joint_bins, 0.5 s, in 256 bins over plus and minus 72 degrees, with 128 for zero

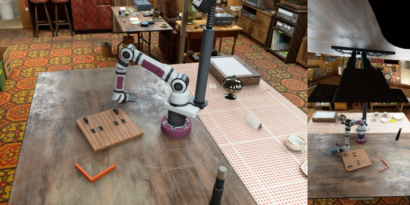R joints 75 60 112 -114 68 -28, -103 -420 16, -78 -36 -51, 42 -91 0, 13. Camera 1142 506 932, -74 -42 -52, -51 86 3

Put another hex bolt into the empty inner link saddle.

128 126 129 129 128 126 1
